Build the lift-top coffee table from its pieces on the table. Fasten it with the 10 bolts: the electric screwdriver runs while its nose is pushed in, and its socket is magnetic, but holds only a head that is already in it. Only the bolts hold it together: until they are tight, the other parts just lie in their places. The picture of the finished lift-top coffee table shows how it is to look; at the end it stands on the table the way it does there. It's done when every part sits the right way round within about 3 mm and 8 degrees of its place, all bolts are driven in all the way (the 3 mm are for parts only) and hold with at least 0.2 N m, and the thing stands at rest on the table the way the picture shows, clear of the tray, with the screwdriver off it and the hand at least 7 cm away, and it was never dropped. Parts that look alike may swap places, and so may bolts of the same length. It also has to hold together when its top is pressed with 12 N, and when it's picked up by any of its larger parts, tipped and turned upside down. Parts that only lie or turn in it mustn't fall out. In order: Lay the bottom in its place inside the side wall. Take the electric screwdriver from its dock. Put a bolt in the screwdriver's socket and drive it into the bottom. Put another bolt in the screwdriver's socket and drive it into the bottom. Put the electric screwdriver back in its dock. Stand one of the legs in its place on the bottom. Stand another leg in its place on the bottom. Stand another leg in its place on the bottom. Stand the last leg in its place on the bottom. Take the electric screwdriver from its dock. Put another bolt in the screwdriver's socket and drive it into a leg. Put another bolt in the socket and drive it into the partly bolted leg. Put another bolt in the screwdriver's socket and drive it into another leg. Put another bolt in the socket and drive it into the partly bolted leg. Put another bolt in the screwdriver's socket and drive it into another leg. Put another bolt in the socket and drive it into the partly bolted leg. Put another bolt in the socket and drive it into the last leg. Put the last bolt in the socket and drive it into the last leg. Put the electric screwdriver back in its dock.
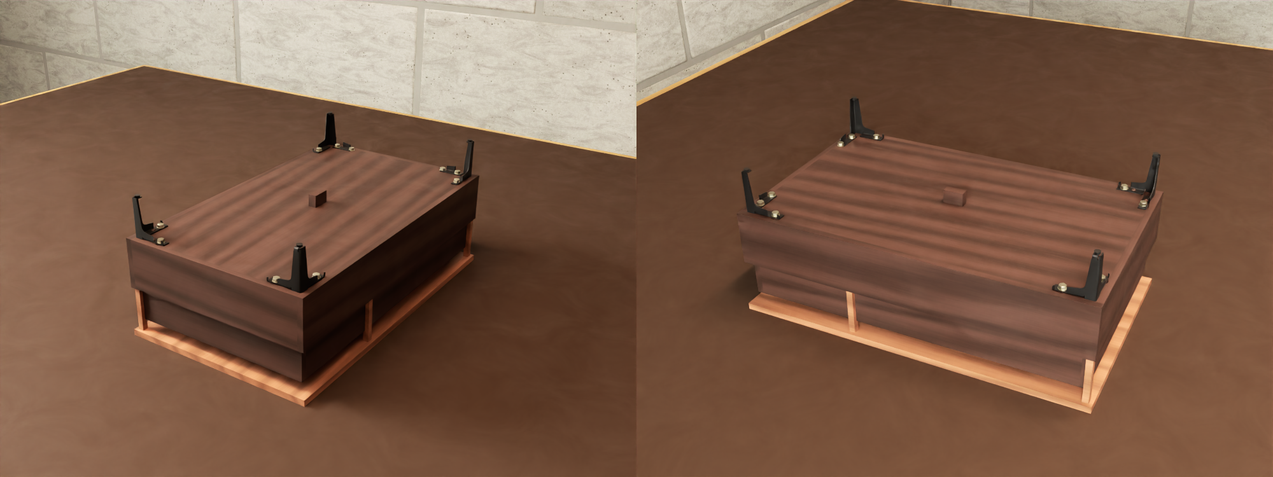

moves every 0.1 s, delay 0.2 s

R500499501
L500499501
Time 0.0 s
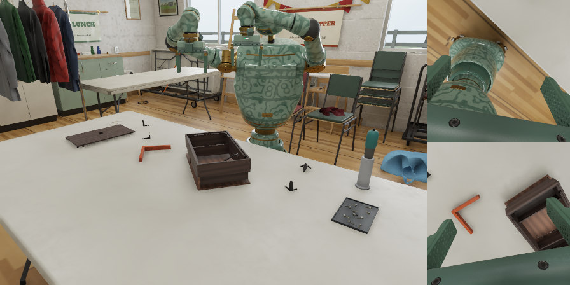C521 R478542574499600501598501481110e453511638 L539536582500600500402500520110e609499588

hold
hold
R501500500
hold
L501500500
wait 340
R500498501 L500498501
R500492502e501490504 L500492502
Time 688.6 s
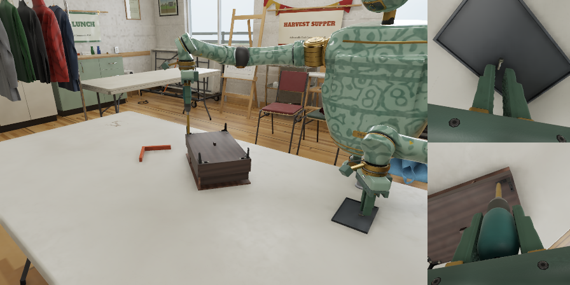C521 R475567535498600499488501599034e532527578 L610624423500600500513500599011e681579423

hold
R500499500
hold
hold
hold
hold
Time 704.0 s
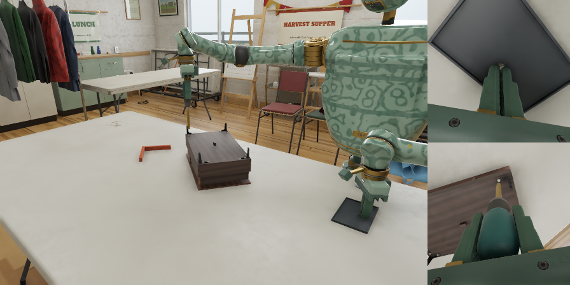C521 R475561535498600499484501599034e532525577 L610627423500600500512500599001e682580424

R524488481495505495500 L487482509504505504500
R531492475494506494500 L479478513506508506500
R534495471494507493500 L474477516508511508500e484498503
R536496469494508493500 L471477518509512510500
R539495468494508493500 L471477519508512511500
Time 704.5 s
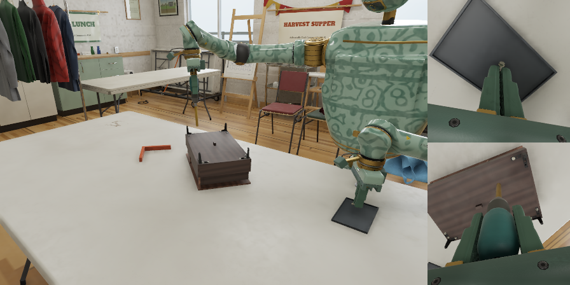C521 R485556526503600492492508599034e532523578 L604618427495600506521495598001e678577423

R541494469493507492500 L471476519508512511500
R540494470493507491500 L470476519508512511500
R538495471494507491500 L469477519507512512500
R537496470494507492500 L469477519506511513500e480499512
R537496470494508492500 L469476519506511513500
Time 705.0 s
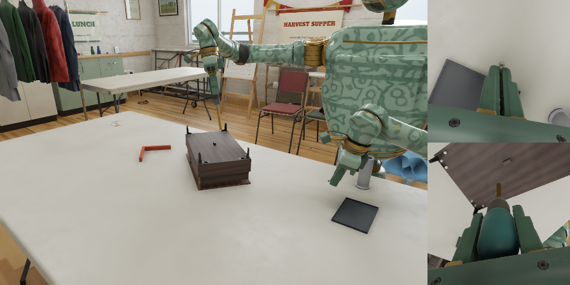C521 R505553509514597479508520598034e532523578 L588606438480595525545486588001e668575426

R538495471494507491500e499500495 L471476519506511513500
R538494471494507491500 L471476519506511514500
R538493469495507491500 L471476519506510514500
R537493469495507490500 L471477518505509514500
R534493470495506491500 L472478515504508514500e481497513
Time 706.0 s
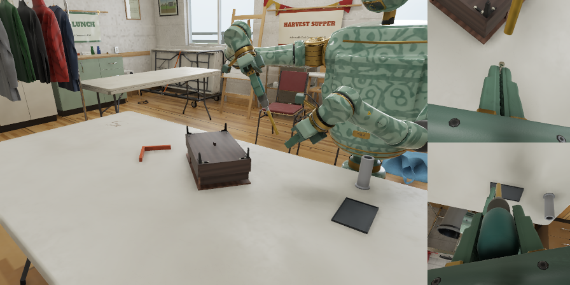C521 R541549477533584457538530587034e530527569 L558583456456572554577499563001e648570438

L500500500
hold
hold
hold
hold
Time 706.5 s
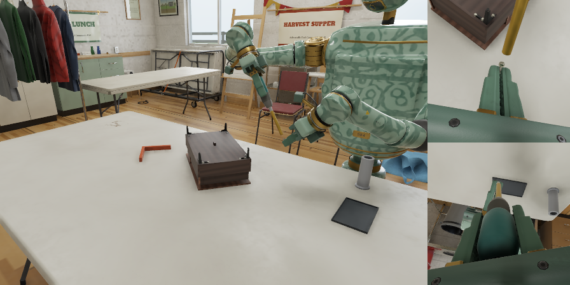C521 R542549476534582455540531587034e530527568 L556582457455571555577501563001e647570438

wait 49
L500497502502501502500
L499494504503501504500
L498494505503500503500
L498495503
L499496502
L499497500
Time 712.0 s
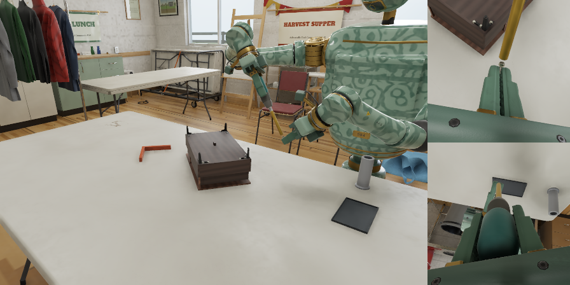C521 R542549476534582455540531587034e530527568 L556581458453567557578501563001e648571439

L500498500
L501498502
hold
L498499502
L498499500
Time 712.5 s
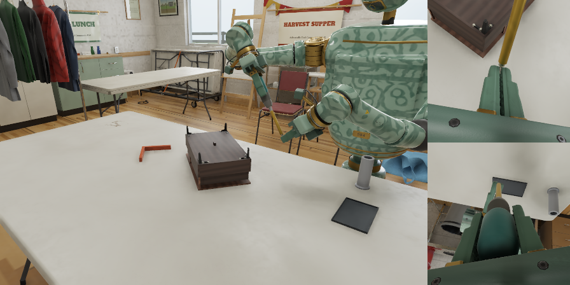C521 R542548476534582455540531587034e530527568 L555580459453567557578501563001e647570439

L500497499
hold
L501498501
R501501501497491505500e500498500 L501499502
R501501500490477512500
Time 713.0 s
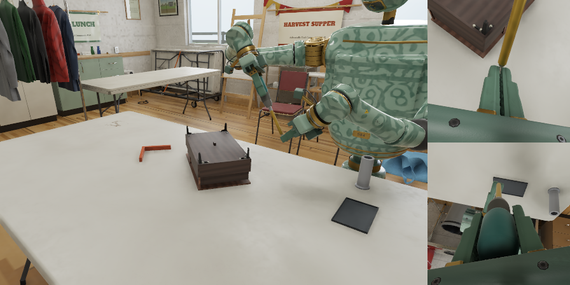C521 R542548476534582455540531586034e530527569 L555579459453567557578501563001e647570439

R501500500486469517500
R501500500485467519500
R500500500485466519500
R500499500485466518500
R500500500484467518500
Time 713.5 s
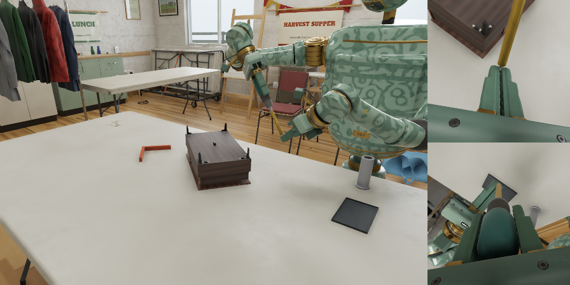C521 R543549476534582454493551586034e530529568 L555579459453567557578501563001e647570439

R500500500484467518500
R500500500489478513500
R501500500497494504500 L500499502
R501500500502505498500 L500498502
R501499499503508496500
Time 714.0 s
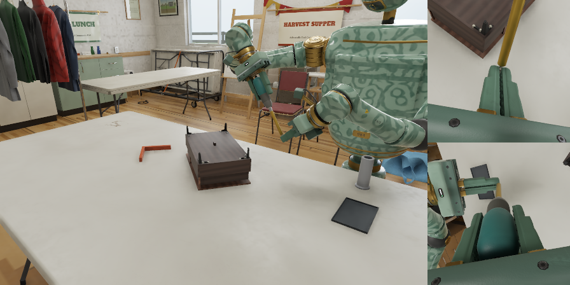C521 R542549476536581454435557550034e530533566 L555579459453567557578501563001e647570439

R501499499502506497500
hold
hold
hold
hold
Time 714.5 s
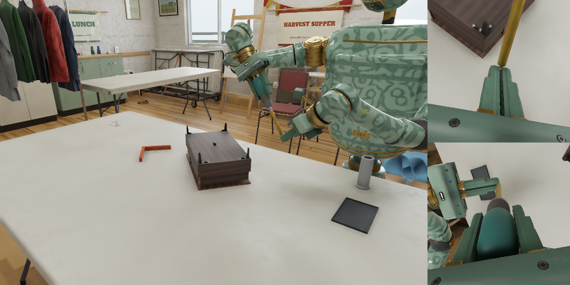C521 R542549476535582454441557557034e530533566 L555579459453567557578501563001e647570439

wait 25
L501499501
L501500501501501501514
L501501501500501501511
L501501500500500500500
R501499501500501500500
R500498501
R500497501 L501498499
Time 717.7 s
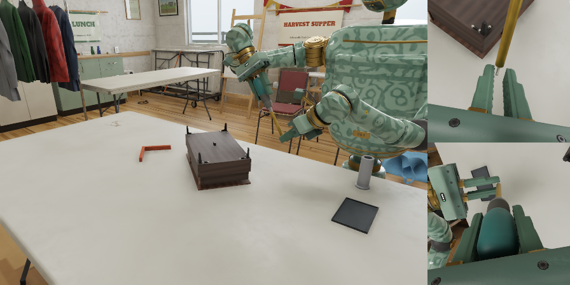C521 R542549476535581454441558557034e530533566 L555580459453567558578501562012e647570439

R498495503 L502497497
R492494509501501500500 L505494494
R485494516503502501500 L508490492
R477496525505504503500 L510487490
R471499531507506504500 L510487490
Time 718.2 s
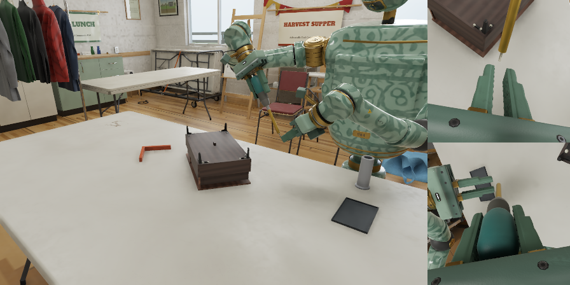C521 R540548479534582454442557559034e530532568 L557578457453567558578501563012e648570438

R467501534508507504500 L507490493
R465502535509507505500 L505494495
R463501536509507505500
R462501536509507505500 L501498500
R463501536510507505500
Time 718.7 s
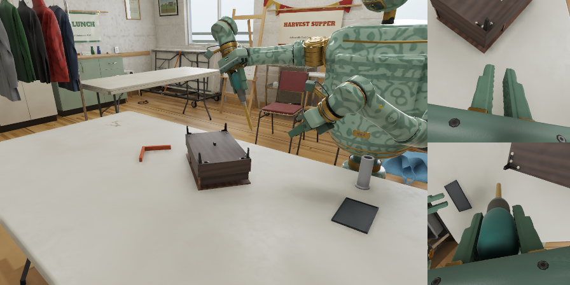C521 R525548495524589462445545571034e532527578 L560573453453567558578501563012e650568433

R464501536510507505500
R464502536509507505500
R465503536509507505500
R464503537509507506500
R463502536509507506500
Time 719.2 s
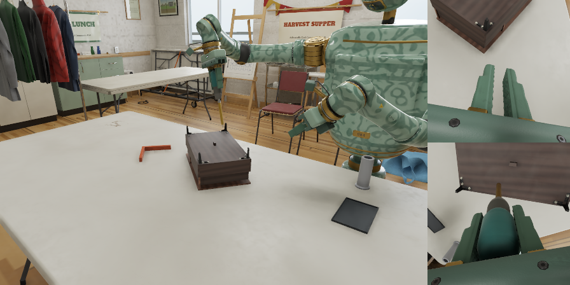C521 R503550517512597478453525585034e534523583 L560573453453567558578501563012e650568433

R463503537510507505500
R464504536509507505500
R469508531508506505500
R477513525506504504500
R487520514504502502500
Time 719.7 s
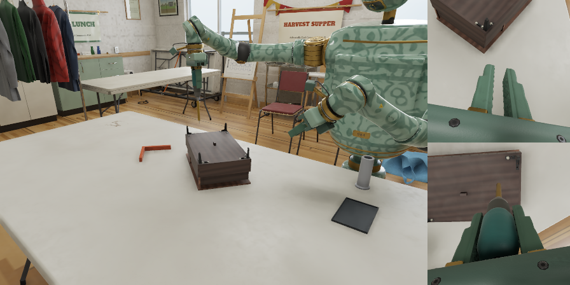C521 R485552535502600492463508593034e534522583 L560573453453567558578501563012e650568433

R496524506502501501500
R500522502501501501500
R501516501
R501509500
R501503500
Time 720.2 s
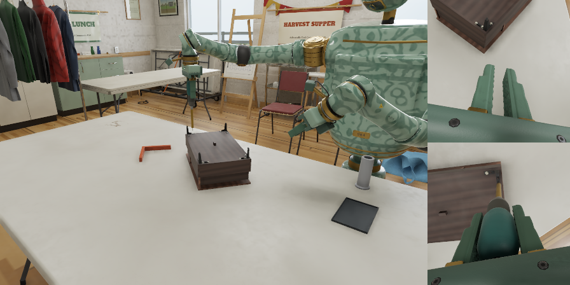C521 R479563542499600499467501594034e535525585 L560573453453567558578501563012e650568433

hold
hold
hold
hold
hold
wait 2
